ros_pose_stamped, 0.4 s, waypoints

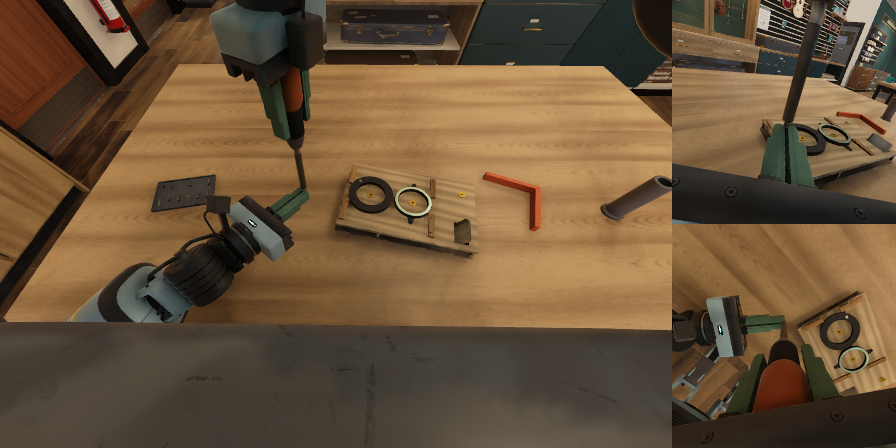R 478 63 290, 0 1 -100, 86 -51 0, 37. L 470 70 133, 77 -64 -7, -64 -77 0, 2. Base. Camera 197 1 488, 51 1 -86, 1 -100 0
right_pose: {position: {x: 0.4783, y: 0.0630, z: 0.2896}, orientation: {x: -0.868, y: -0.497, z: -0.003, w: 0.004}}
right_gripper: {position: 0.0369}
left_pose: {position: {x: 0.4702, y: 0.0703, z: 0.1331}, orientation: {x: 0.690, y: -0.249, z: 0.639, w: 0.232}}
left_gripper: {position: 0.0018}
base: {forward: 0.0000, left: 0.0000, turn_left: 0.000}

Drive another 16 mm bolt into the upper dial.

right_pose: {position: {x: 0.4782, y: 0.0629, z: 0.2905}, orientation: {x: -0.868, y: -0.497, z: -0.003, w: 0.003}}
right_gripper: {position: 0.0000}
left_pose: {position: {x: 0.4696, y: 0.0698, z: 0.1361}, orientation: {x: 0.689, y: -0.249, z: 0.641, w: 0.231}}
left_gripper: {position: 0.0000}
base: {forward: 0.0000, left: -0.0001, turn_left: 0.000}
